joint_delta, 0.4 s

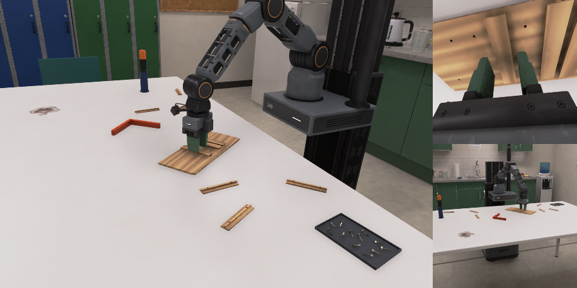R joints -12 51 88 0 41 67, 564 111 35, 0 0 -100, -82 -58 0, 36. Torso joints 480. Base. Camera 935 990 469, -41 -82 -41, -90 43 3

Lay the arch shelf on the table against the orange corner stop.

R500516496500488495500
